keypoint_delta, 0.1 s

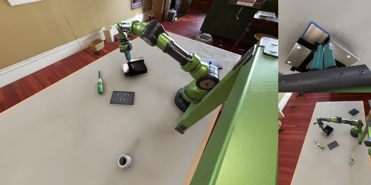R -84 473 683, 13 99 -6, 43 0 90, 6. Camera 537, 0 81 59, 100 0 0

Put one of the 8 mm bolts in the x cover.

R500504501503499505497499494
